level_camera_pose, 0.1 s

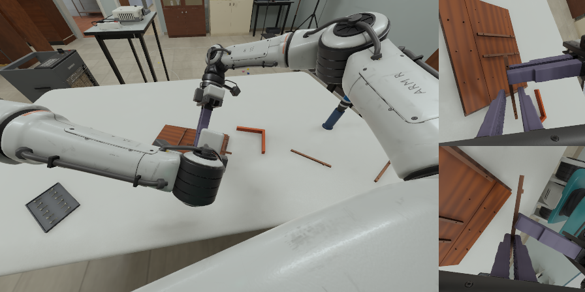R -65 346 300, -25 69 -68, 34 -60 -73, 7. L -29 360 286, 0 68 73, 26 -71 66, 22. Base. Head -20 50. Camera 493, 0 77 64, 100 0 0
R484587325475569432534440427007 L493590321500568573526429566022 B500500500 E500500

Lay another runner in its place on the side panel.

R484587325475569432534440427000 L493590321500568573526429566000
